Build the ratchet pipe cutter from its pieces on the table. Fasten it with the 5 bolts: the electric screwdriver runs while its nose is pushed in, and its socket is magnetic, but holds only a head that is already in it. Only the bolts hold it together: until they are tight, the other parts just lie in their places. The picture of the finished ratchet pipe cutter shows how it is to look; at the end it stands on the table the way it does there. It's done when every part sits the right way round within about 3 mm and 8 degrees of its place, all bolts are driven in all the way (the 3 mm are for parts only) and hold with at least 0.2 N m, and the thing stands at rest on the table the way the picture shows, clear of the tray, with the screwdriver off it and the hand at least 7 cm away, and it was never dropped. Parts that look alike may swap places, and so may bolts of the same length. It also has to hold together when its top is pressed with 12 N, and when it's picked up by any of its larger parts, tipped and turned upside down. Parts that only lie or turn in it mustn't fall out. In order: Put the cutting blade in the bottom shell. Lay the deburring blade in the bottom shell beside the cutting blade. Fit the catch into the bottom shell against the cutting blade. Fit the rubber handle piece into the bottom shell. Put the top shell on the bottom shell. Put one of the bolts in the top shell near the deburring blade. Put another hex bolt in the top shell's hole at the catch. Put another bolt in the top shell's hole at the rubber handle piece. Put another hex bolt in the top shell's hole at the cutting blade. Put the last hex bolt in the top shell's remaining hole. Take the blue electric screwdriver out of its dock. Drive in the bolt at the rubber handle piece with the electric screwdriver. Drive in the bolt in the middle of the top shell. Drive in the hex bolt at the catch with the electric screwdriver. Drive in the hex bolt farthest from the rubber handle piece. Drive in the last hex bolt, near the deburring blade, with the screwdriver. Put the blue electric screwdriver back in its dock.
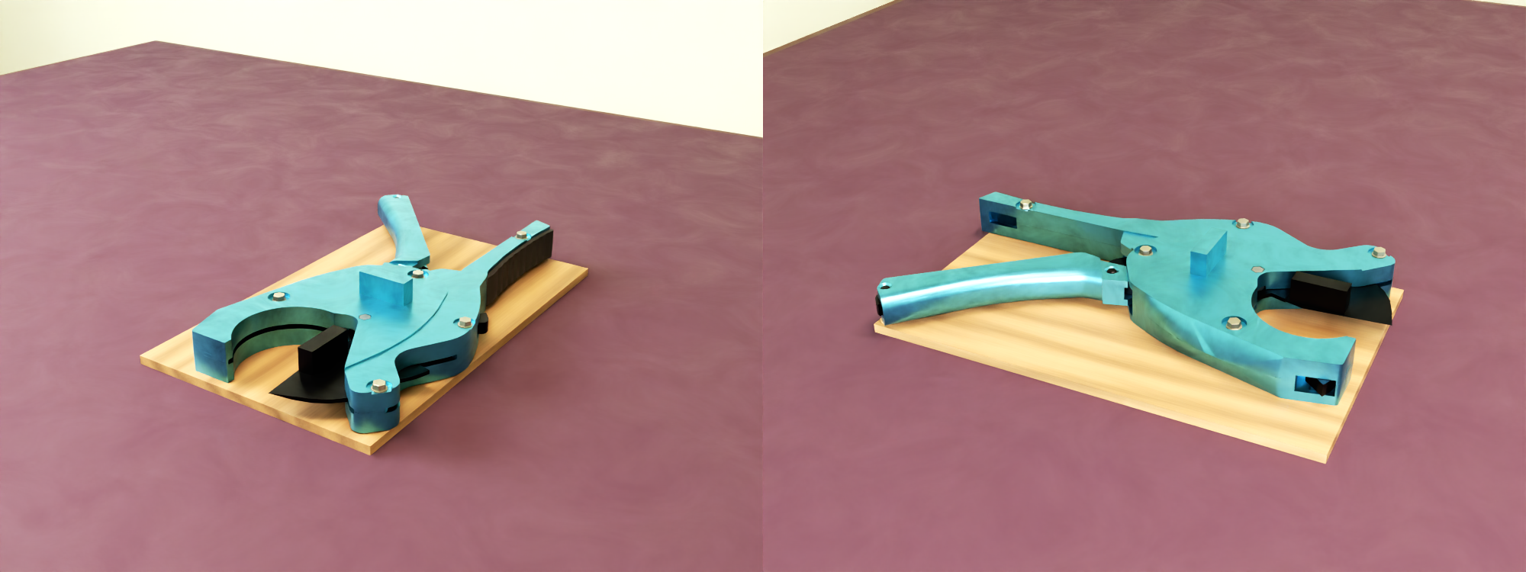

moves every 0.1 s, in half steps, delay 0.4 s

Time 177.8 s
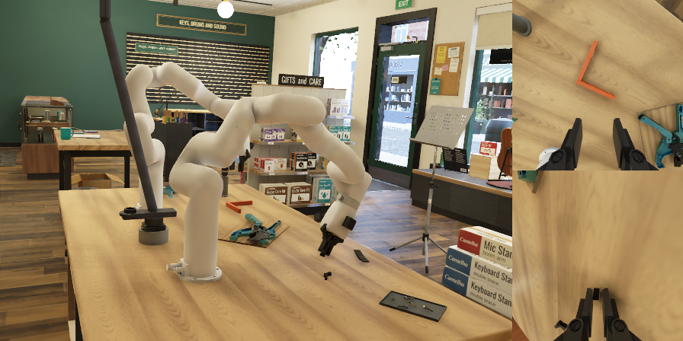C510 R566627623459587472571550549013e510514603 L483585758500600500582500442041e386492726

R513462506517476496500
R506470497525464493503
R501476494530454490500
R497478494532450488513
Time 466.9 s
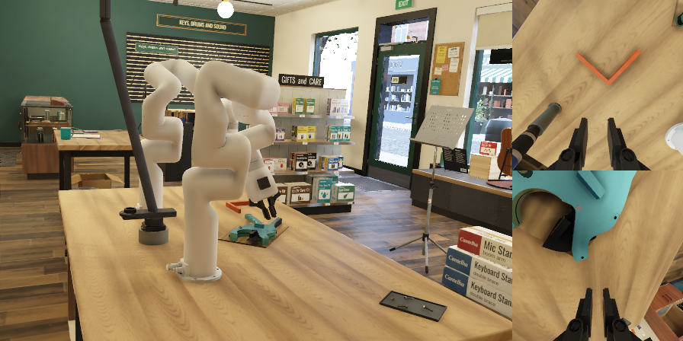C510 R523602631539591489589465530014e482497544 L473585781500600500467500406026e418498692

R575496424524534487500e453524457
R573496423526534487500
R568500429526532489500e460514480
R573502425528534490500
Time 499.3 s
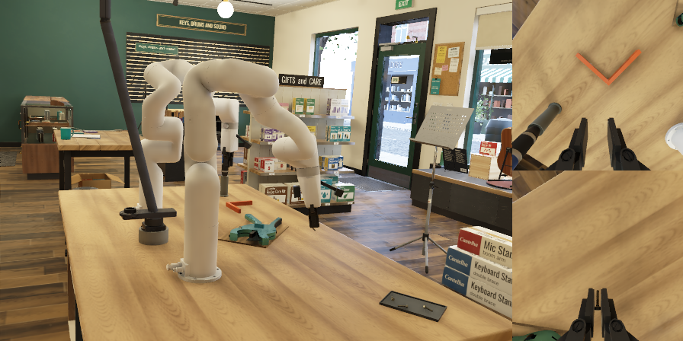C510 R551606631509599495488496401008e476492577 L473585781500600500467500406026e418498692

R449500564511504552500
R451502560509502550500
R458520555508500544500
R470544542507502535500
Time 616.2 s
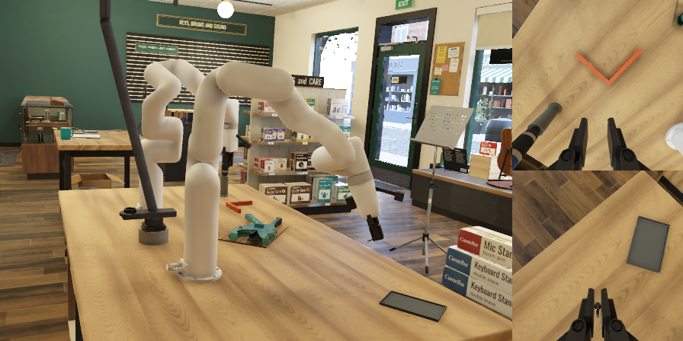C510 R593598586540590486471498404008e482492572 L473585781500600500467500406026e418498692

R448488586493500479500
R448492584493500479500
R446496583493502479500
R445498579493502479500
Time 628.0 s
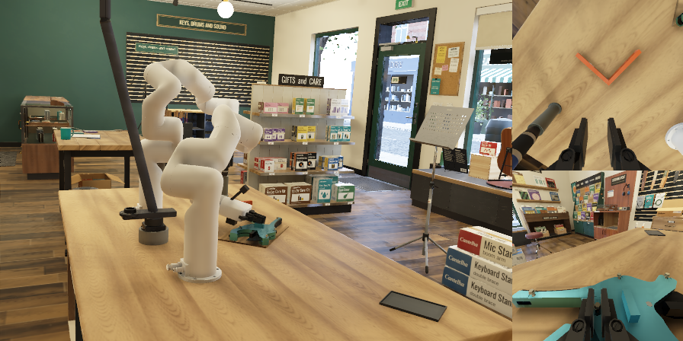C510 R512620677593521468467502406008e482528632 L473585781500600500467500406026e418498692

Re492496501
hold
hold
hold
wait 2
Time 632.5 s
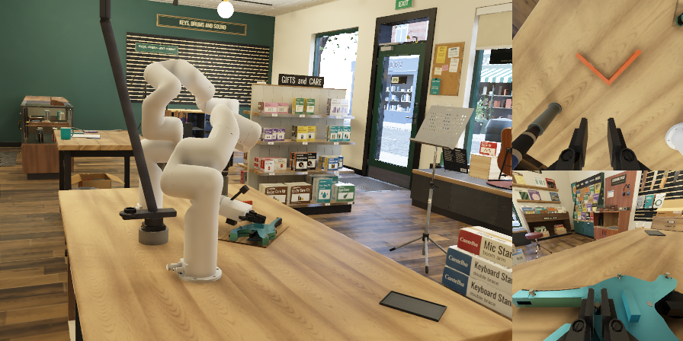C510 R512620677593521468467502406008e481528632 L473585781500600500467500406026e418498692

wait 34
R500500498500500500505 L497490508500508500500
L495474520500518500505
L495454536500530500500
R500500500 L493436548500544500515
R500486500 L492430557500552500500
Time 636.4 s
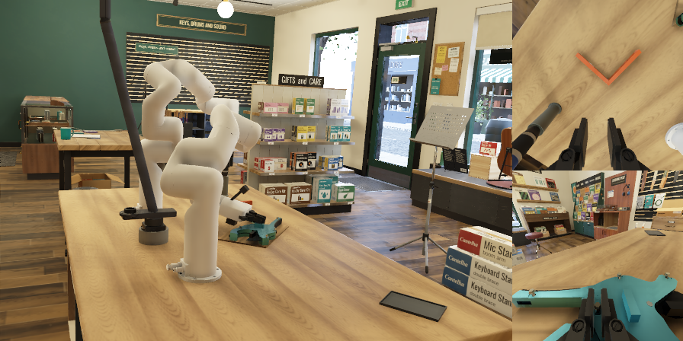C510 R512620677593521468467502406008e481528632 L473584781500600500466500406026e418498692

R500468500 L491432565500558500512
R503450494503500505500 L489446567498558502500
R511442481505500511500 L486454571500560502505
R528444461507500521500 L489468567500560500500
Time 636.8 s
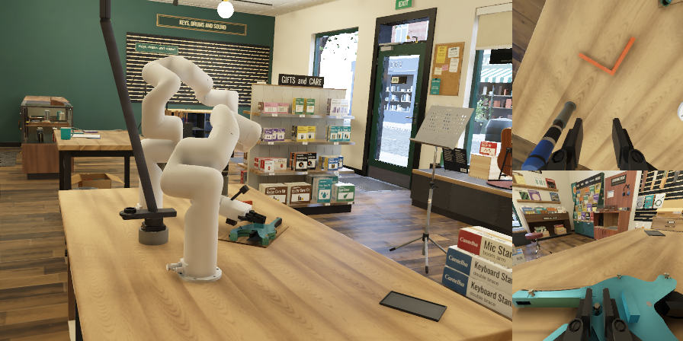C510 R512620677593521468467502406014e481528632 L471573789501600501442501418042e416496698

R541460437511500536500 L492474570500562500500
R549472420514502542500 L490486569500560500500
R548476416514502544500 L493498566500560500500
R548472414516500547500 L494524556502552500500
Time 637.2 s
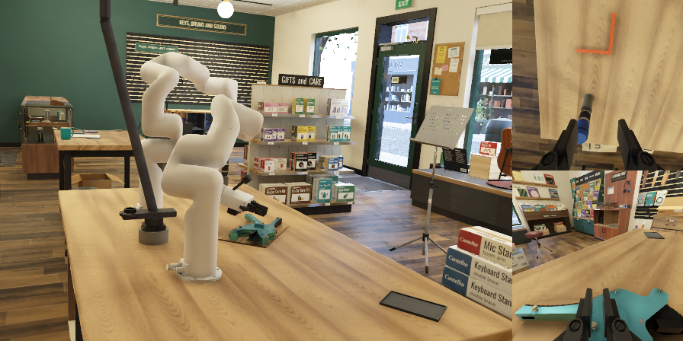C510 R514609674591527469468502405014e482519626 L469562804500600500413500452052e411492713

R551472412515500549500 L496556542502538500500
R548474416515500549500 L503564521500522500500
R552470414518502547500 L499554508500508500500
R552470416518502547500 L498534500
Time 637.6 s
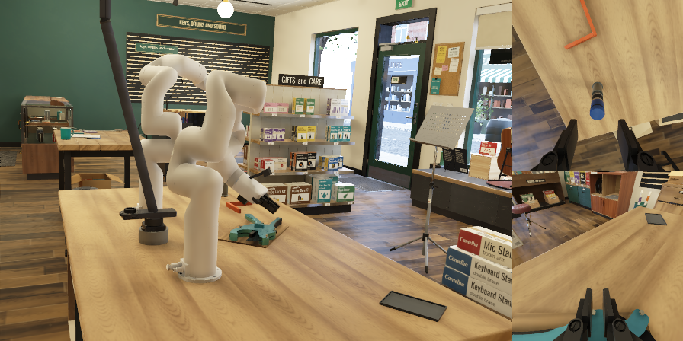C510 R524602657579555473467501406014e482499599 L467560819501600500400501495053e406492729

R552470418518500547500 L500514498
R549470420518500545500
R552470414518502547500
R548470418516500547500
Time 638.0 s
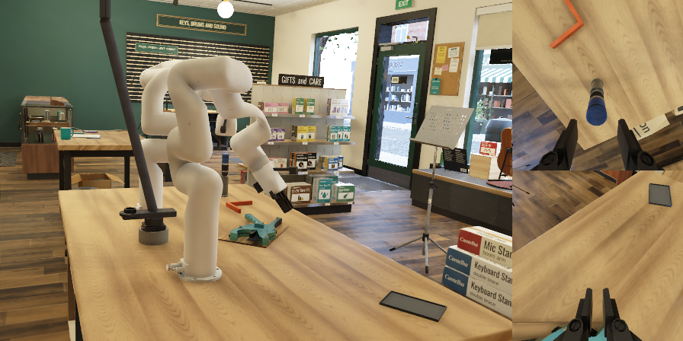C510 R534596638555581480466500406014e461491573 L466572823500600499400500509053e405494738

R543472425514500542500
R537476436513500536500
R526484455509500525500
R516490472504500515500
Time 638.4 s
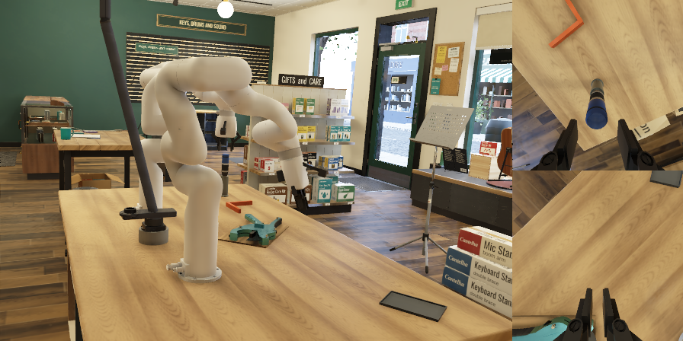C510 R545590621525596491466500406014e455492562 L466573823500600500400500509052e405493738

hold
R500500498500500502500
hold
R502500500
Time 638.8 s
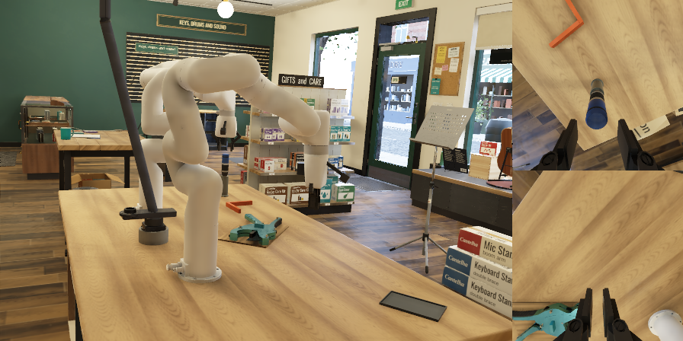C510 R552585608502600500466501406014e461492561 L466573823500600500400500509053e405493738

hold
hold
hold
hold
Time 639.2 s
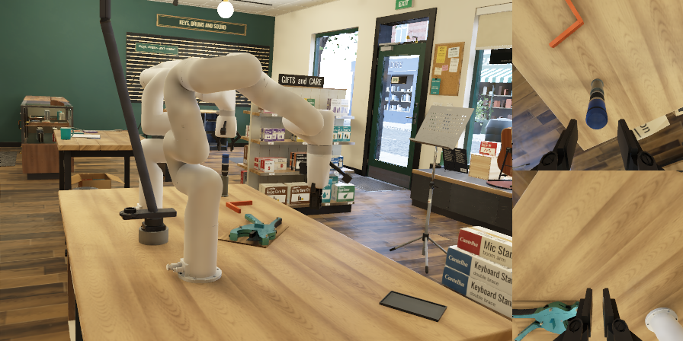C510 R552585608501600500466500406014e461492562 L466573823500600500400500509053e405493738

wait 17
L500502500500500500503
L500512500
L502526502500500500497
L502542502e492504517
L500550500502500500495
L500554500
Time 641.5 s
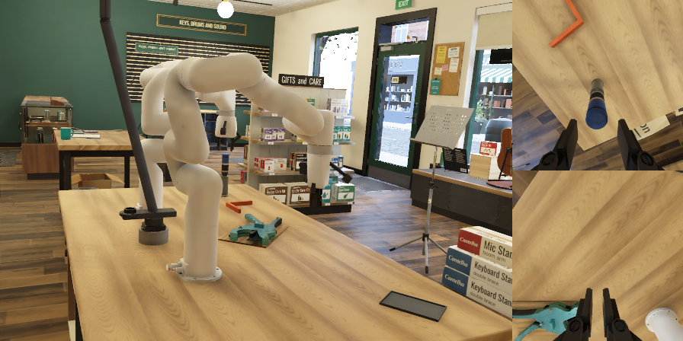C510 R552585608501600500466500406014e461492562 L466574823500600500400500509052e405493738

L502550500
L500546500500500500500
L500534500
L500520500
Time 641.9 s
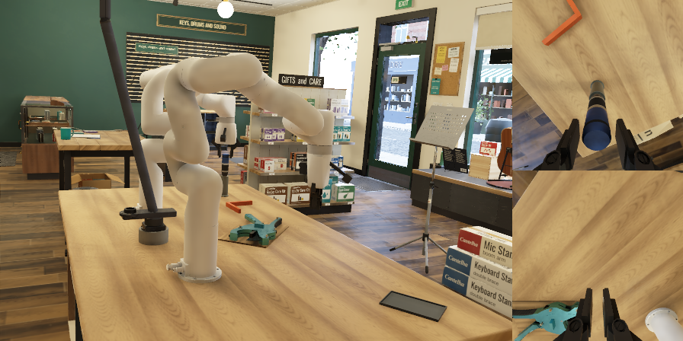C510 R552585608501600500466500406014e461492562 L467583823500600500400500509047e404494741

L498508500500500500503
L500500500500500500503
L500500500500500500473
hold
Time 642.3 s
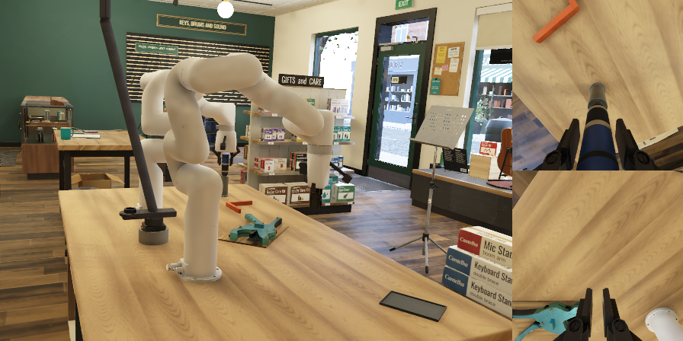C510 R552585608501600500466500406014e461492562 L467591823500600500400500509048e403496745

hold
hold
hold
hold
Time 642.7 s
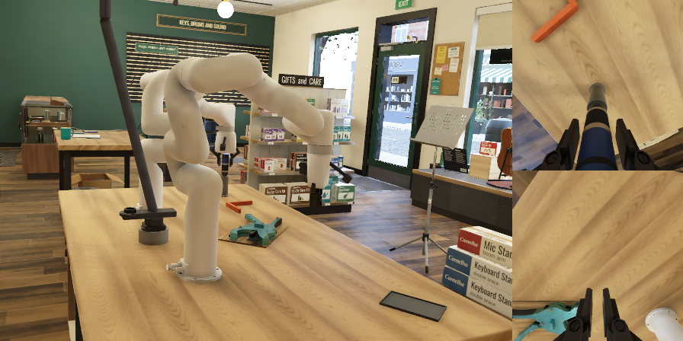C510 R552585608501600500466500406014e461492562 L467592823500600500400500509039e403496745

hold
hold
hold
hold
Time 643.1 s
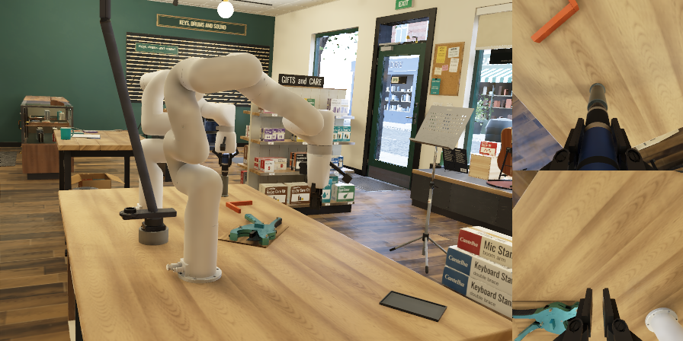C510 R552585608501600500466500406014e461492562 L467592823500600500400500509035e403496745

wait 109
L498494500
L500476500
L500454502
L502432502
L500422502
L502418502
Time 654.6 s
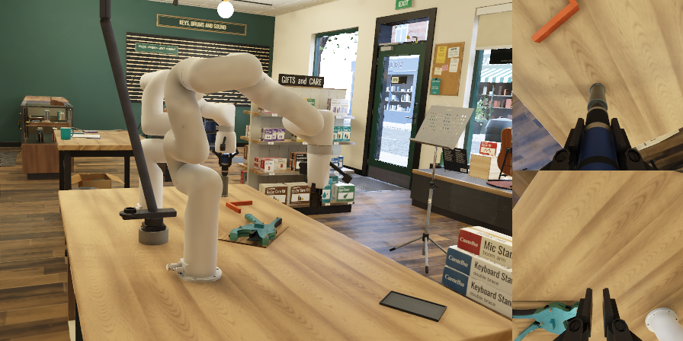C510 R552585608501600500466500406014e461492562 L467592823501600500400501509035e403496745

L502418502
L500420500
L503426490
L517444466
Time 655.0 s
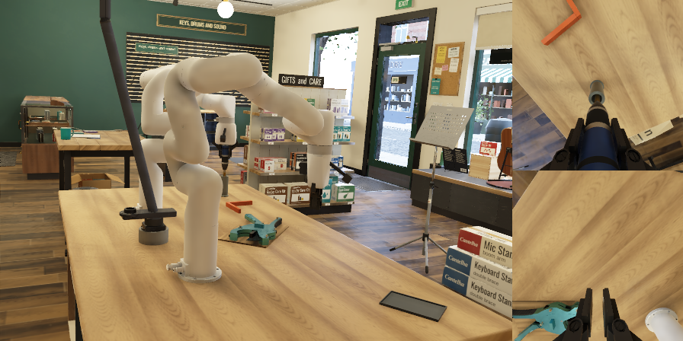C510 R552585608501600500466500406014e461492562 L466577823500600500400500509035e404494739

L533466438
L542484417500502500500
L545492411e522496426
L547498410
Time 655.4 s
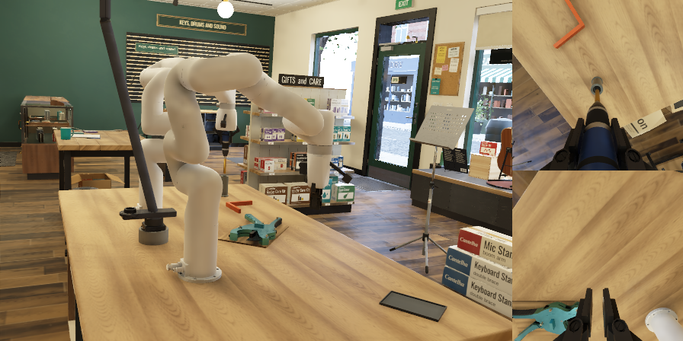C510 R552585608501600500466500406014e461492562 L467561822500600500400500509035e406493733

L547500412
L542502413
L545500409
L545504405
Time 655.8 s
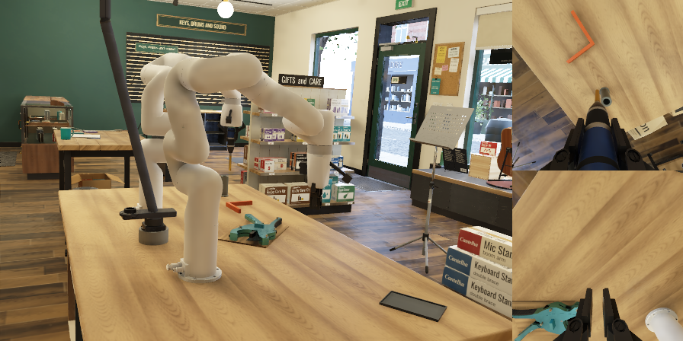C510 R552585608501600500466500406014e461492562 L476558804501600501400501510035e410492718

L547504408e505510446
L545506409
L545506407
L543508411
